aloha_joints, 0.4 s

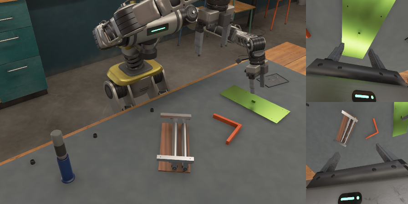R joints 120 12 -83 62 -69 115 -123, 461 -57 418, 0 0 -100, 0 100 0, 110. L joints 31 60 -28 112 -121 92 -143, 446 337 93, 28 2 -96, -8 100 0, 74. Torso joints 357. Base. Camera 998 -710 785, -64 50 -59, 61 79 1
[0.548, 1.049, -0.496, 1.954, -2.119, 1.610, -2.490, 0.67, 2.091, 0.208, -1.442, 1.084, -1.198, 2.001, -2.143, 1.00, 0.357, 0.000, 0.000, 0.000]

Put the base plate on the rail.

[0.479, 1.045, -0.527, 1.922, -2.170, 1.510, -2.503, 0.29, 2.091, 0.208, -1.442, 1.084, -1.198, 2.001, -2.143, 1.00, 0.357, 0.000, 0.000, 0.000]
